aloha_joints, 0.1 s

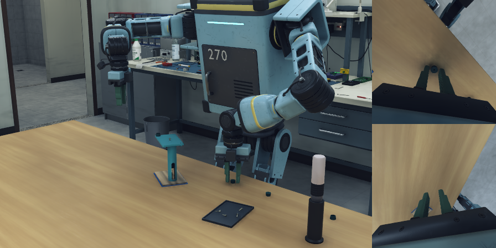R joints 94 64 -94 122 84 -84 -62, 366 -292 232, 0 1 -100, -87 -50 0, 24. L joints 70 41 -112 120 -132 69 -59, 257 172 17, 0 0 -100, -50 86 1, 24. Torso joints 511. Base. Camera 1469 1200 650, -67 -69 -27, -72 70 -1
[1.230, 0.717, -1.960, 2.091, -2.303, 1.203, -1.022, 0.22, 1.636, 1.117, -1.637, 2.131, 1.459, -1.463, -1.076, 0.22, 0.511, 0.000, 0.000, 0.000]

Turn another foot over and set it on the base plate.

[1.230, 0.716, -1.960, 2.091, -2.303, 1.204, -1.022, 0.00, 1.636, 1.118, -1.637, 2.131, 1.459, -1.463, -1.076, 0.22, 0.511, 0.000, 0.000, 0.000]
